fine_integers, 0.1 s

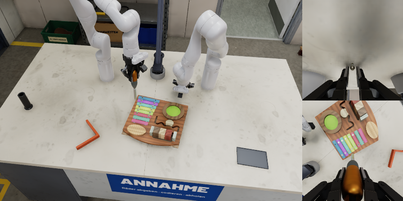R 302 -99 259, 2 3 -100, 76 -64 0, 34. L 114 174 28, -53 9 -85, -17 -98 0, 18. Camera 1191 87 1103, -65 -7 -75, -11 99 0
30236,-9887,25890,-28349,-13171,-433,3407,11434,17386,2832,-29622,2582,8560,1805

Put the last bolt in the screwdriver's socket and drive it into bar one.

30237,-9887,25977,-28339,-13162,-422,0,11432,17385,2734,-29630,2599,8520,1804
